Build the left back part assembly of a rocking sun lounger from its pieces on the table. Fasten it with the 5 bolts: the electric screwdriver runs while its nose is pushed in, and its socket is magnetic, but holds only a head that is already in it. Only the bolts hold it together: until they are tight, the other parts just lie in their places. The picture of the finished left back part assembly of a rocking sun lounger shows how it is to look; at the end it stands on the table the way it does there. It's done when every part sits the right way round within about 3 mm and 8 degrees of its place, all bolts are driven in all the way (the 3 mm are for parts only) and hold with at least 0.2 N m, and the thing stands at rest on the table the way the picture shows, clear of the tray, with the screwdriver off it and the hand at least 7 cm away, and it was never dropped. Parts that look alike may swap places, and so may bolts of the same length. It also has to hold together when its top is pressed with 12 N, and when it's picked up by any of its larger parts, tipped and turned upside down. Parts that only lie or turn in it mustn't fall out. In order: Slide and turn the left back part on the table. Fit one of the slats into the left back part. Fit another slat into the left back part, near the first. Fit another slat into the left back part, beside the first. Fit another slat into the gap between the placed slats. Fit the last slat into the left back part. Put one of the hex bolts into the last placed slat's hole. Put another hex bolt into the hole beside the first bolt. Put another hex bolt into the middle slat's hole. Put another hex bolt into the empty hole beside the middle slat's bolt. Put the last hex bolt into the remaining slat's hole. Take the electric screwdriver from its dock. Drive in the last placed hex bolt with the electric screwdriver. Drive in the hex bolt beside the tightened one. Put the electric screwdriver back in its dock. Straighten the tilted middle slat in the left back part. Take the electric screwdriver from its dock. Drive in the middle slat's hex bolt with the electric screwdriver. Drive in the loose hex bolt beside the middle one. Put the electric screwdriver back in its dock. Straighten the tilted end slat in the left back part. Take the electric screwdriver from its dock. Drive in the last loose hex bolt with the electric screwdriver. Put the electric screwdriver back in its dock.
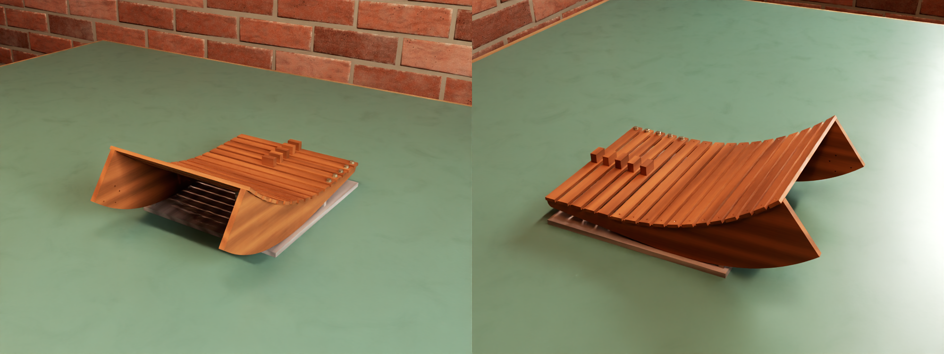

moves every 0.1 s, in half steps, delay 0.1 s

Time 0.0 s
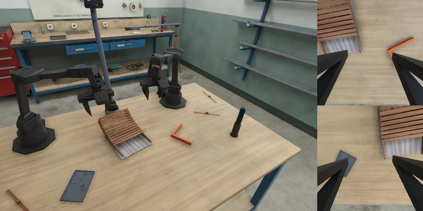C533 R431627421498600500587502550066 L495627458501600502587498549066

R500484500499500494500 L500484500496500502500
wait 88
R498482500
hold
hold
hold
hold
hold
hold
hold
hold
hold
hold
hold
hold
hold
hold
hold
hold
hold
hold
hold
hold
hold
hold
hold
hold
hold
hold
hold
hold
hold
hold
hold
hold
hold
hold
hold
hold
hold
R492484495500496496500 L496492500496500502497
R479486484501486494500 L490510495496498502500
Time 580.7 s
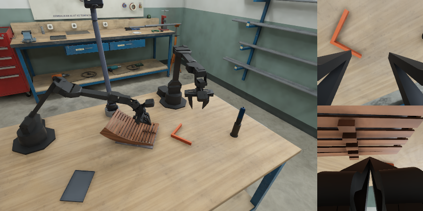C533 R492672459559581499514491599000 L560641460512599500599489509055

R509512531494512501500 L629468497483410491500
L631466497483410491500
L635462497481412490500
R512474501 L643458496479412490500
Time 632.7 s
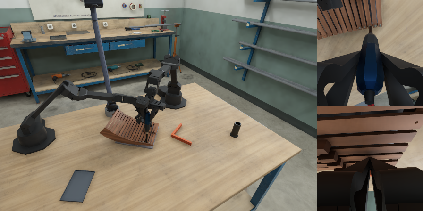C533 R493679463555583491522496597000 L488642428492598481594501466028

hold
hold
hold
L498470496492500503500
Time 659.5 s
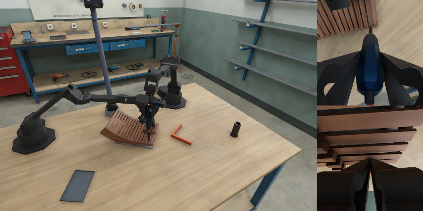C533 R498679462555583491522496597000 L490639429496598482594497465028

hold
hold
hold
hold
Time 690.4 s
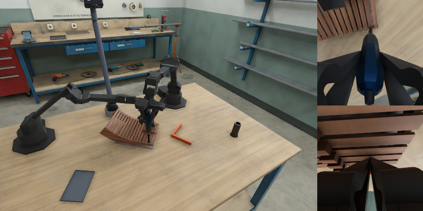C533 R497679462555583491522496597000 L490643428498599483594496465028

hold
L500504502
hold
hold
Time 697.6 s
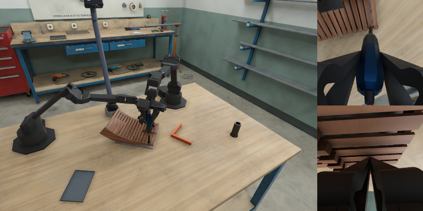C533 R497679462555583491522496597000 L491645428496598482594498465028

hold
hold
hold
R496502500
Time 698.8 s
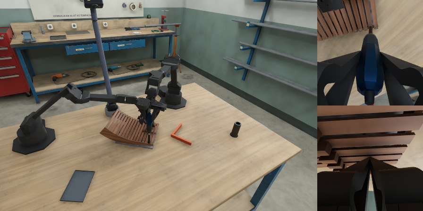C533 R497679462555583491522496598000 L491643428495598481594498465028

L507454491
R485524507499500508500 L509452491492500501500
R495488508500500500500 L517444489
R503460508502500494500 L521442488488500503500
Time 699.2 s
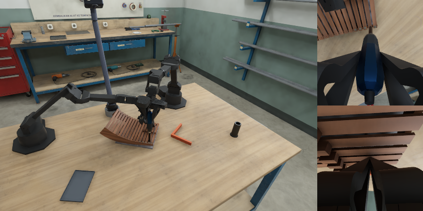C533 R497679462555583491522496598000 L491641428495598482594498465028

R509444509503498490500
R511430509503498488500
R511422509
R514422505
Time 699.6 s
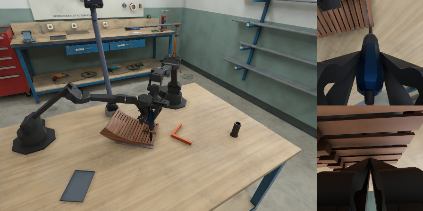C533 R497679462555583491522496598000 L494639427496598481594498465028

R516432497501500490500
R521440492501500492500
R527448488
R529462486
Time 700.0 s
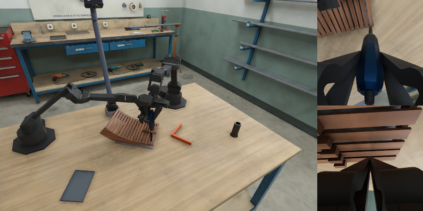C533 R497676463555583491521496598000 L494639427496598481594498465028

R529472486
R527470488
hold
hold
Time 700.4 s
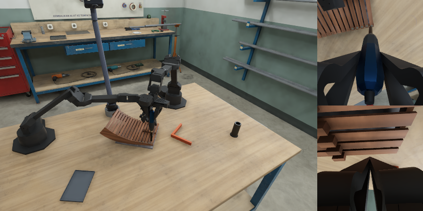C533 R500675462555583491521496598000 L494638427496598481594498465028

hold
hold
hold
hold
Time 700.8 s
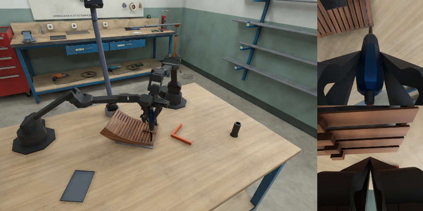C533 R501675462555583491521496598000 L494638427496598481594498465028

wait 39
L502460496
hold
hold
R508480499
R508494503
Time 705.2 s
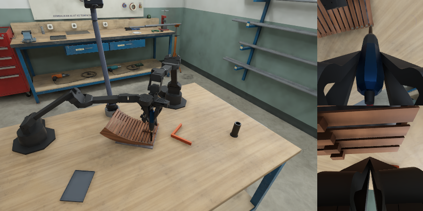C533 R501675461555583491521496598000 L494638427496598481594497465028

R506500504
R504500504
R504494504
R506488504500500496500
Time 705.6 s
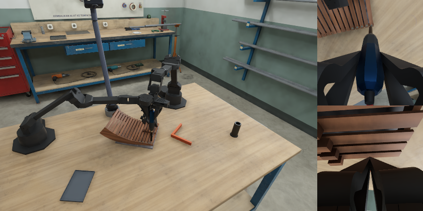C533 R501678461556583491522496598000 L494638427496598481594497465028

R503490506
R502492504500500498500
R500494504502500500500
R498498502
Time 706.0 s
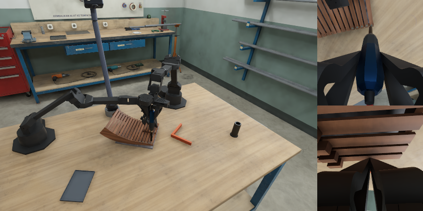C533 R501679461556583491522496598000 L494638427496598481594497465028

R498504502502502502500
R496508502
hold
hold
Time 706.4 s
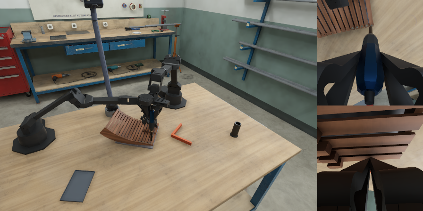C533 R501679461555583491522496597000 L494638427496598481594497465028

R498504502500500502500
R498498502
R500496502
hold
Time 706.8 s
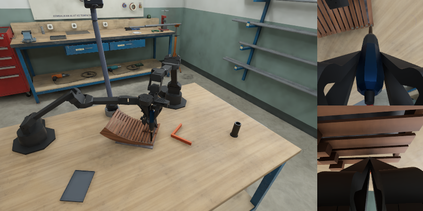C533 R501679461555583491522496597000 L494638427496598481594497465028

R502492500
hold
hold
hold
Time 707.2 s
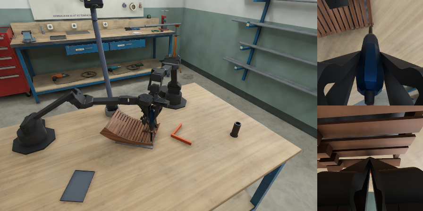C533 R501680461554584491522496597000 L494638427496598481594497465028

hold
hold
hold
hold
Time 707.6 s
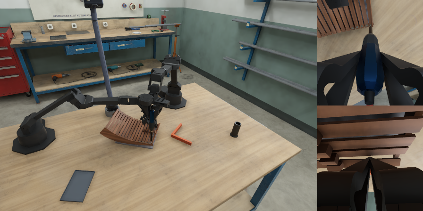C533 R501680461554584491522496597000 L494638427496598481594497465028

hold
hold
hold
hold
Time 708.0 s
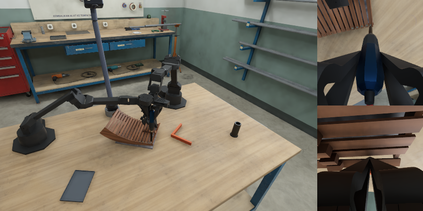C533 R501680461554584491522496597000 L494638427496598481594497465028

hold
hold
hold
hold
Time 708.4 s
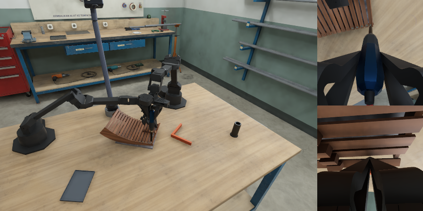C533 R501680461554584491522496597000 L494638427496598481594497465028

hold
hold
hold
hold
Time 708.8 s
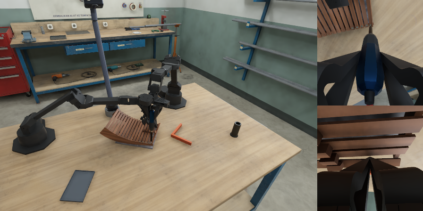C533 R501680461554584491522496597000 L494638427496598481594497465028

hold
hold
hold
hold
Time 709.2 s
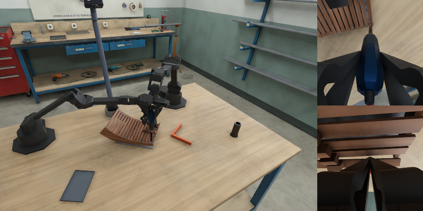C533 R501680461554584491522496597000 L494638427496598481594497465028

hold
hold
hold
hold
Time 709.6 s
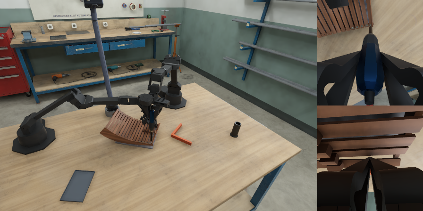C533 R501680461554584491522496597000 L494638427496598481594497465028

hold
hold
hold
hold
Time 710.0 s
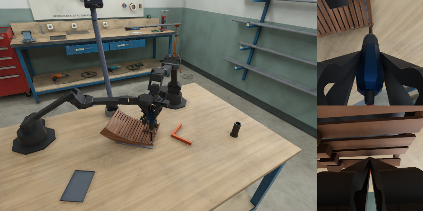C533 R501680461554584491522496597000 L494638427496598481594497465028

hold
hold
hold
hold
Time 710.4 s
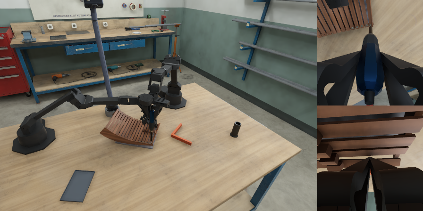C533 R501680461554584491522496597000 L494638427496598481594497465028

hold
hold
hold
hold
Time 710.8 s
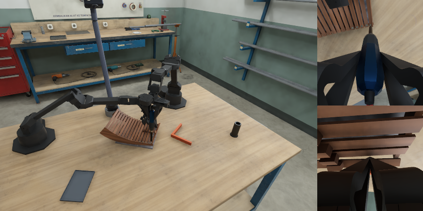C533 R501680461554584491522496597000 L494638427496598481594497465028

hold
hold
hold
hold
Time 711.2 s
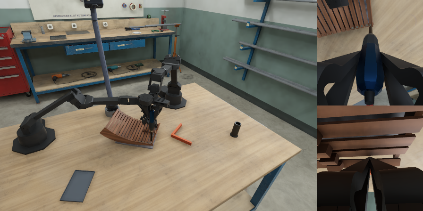C533 R501680461554584491522496597000 L494638427496598481594497465028

hold
hold
hold
hold
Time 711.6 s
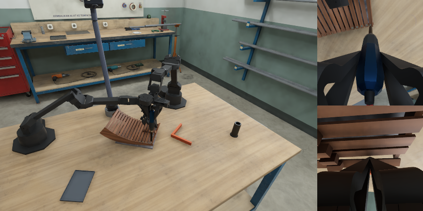C533 R501680461554584491522496597000 L494638427496598481594497465028

hold
hold
hold
hold
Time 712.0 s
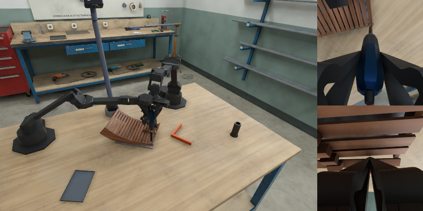C533 R501680461554584491522496597000 L494638427496598481594497465028

hold
hold
hold
hold
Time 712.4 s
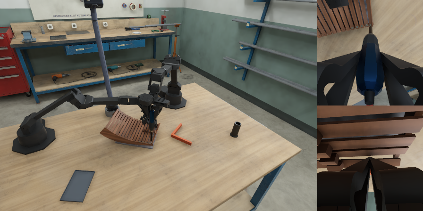C533 R501680461554584491522496597000 L494638427496598481594497465028

hold
hold
hold
hold
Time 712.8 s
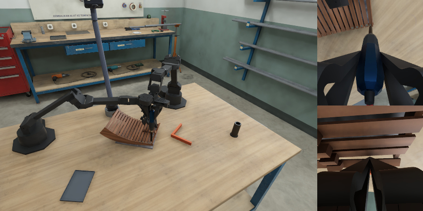C533 R501680461554584491522496597000 L494638427496598481594497465028

hold
hold
hold
hold
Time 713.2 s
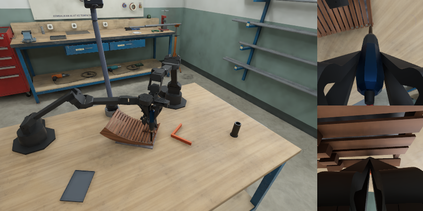C533 R501680461554584491522496597000 L494638427496598481594497465028

hold
hold
hold
hold
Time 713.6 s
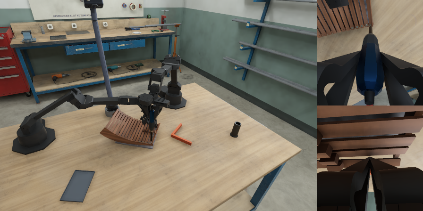C533 R501680461554584491522496597000 L494638427496598481594497465028

hold
hold
hold
hold
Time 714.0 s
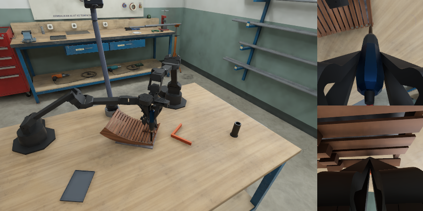C533 R501680461554584491522496597000 L494638427496598481594497465028

hold
hold
hold
hold
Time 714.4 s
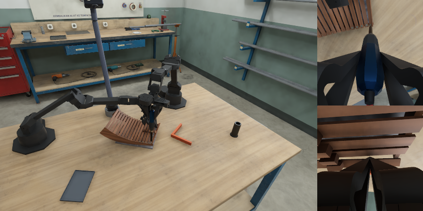C533 R501680461554584491522496597000 L494638427496598481594497465028

hold
hold
hold
hold
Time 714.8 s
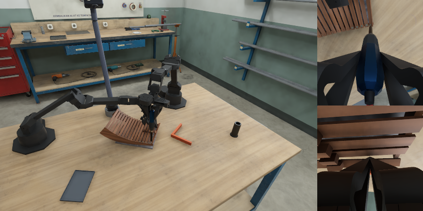C533 R501680461554584491522496597000 L494638427496598481594497465028

hold
hold
hold
hold
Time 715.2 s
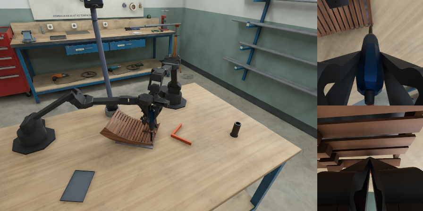C533 R501680461554584491522496597000 L494638427496598481594497465028

hold
hold
hold
hold
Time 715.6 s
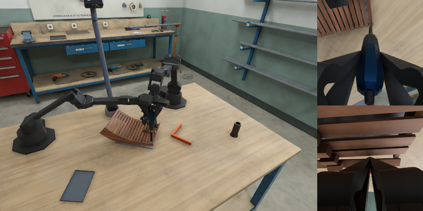C533 R501680461554584491522496597000 L494638427496598481594497465028

hold
hold
hold
hold
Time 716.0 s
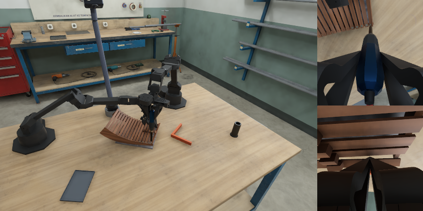C533 R501680461554584491522496597000 L494638427496598481594497465028

hold
hold
hold
hold
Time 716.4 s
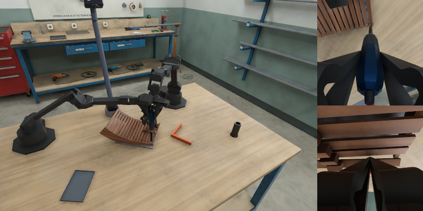C533 R501680461554584491522496597000 L494638427496598481594497465028

hold
hold
hold
hold
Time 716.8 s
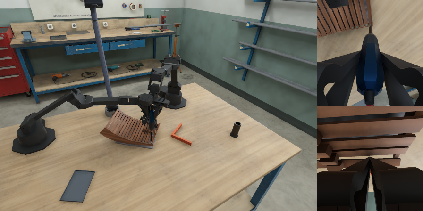C533 R501680461554584491522496597000 L494638427496598481594497465028

hold
hold
hold
hold
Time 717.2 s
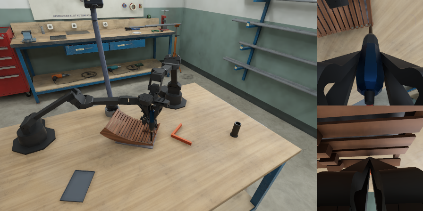C533 R501680461554584491522496597000 L494638427495598481594497465028

hold
hold
hold
hold
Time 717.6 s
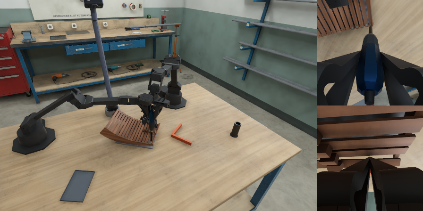C533 R501680461554584491522496597000 L494638427495598481594497465028

hold
hold
hold
hold
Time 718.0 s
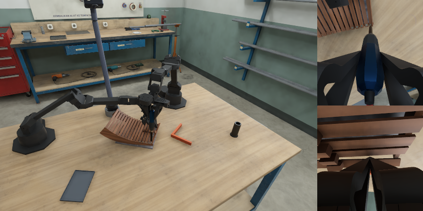C533 R501680461554584491522496597000 L494638427495598481594497465028

hold
hold
hold
hold
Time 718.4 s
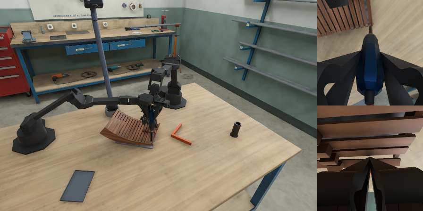C533 R501680461554584491522496597000 L494638427495598481594497465028

hold
hold
hold
hold
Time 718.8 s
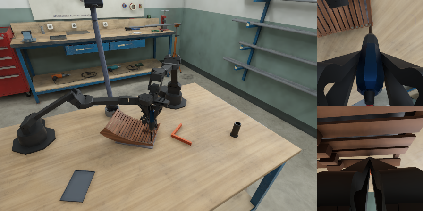C533 R501680461554584491522496597000 L494638427495598481594497465028

hold
hold
hold
hold
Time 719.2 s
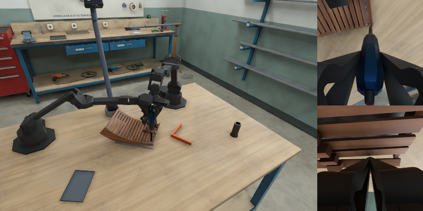C533 R501680461554584491522496597000 L494638427495598481594497465028

hold
hold
hold
hold
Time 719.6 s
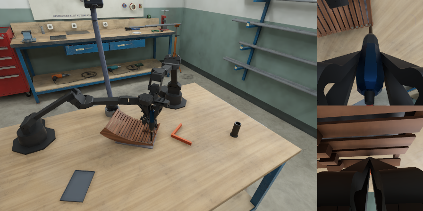C533 R501680461554584491522496597000 L494638427495598481594497465028

hold
hold
hold
hold
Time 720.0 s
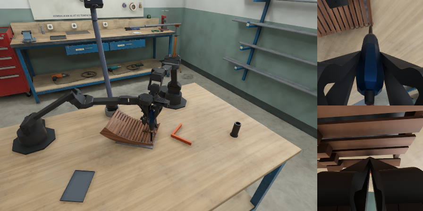C533 R501680461554584491522496597000 L494638427495598481594497465028

hold
hold
hold
hold
